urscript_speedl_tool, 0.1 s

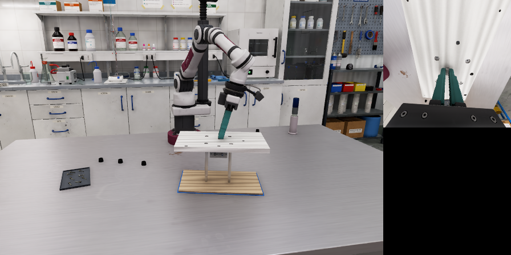R 97 273 845, -24 97 2, -8 0 -100, 8. Camera 449, 0 28 96, 100 1 0

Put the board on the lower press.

speedl(in_tool([0.006, 0.000, 0.015, 0.00, 0.00, 0.00]), a=5)
rq_move(255)
